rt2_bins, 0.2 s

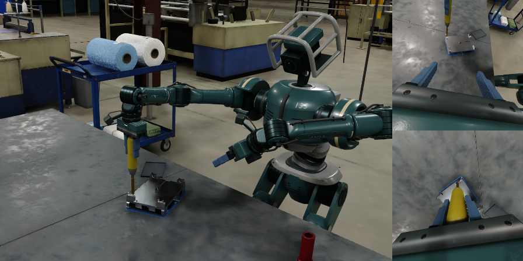R 612 -304 232, 0 0 -100, 1 -100 0, 34. L 513 48 296, 1 -78 -63, -100 -2 0, 90. Base. Camera 1440 791 816, -68 -65 -34, -70 72 3

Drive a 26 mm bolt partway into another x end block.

0 128 128 128 128 128 128 255 128 128 128 128 128 128 46 128 128 128
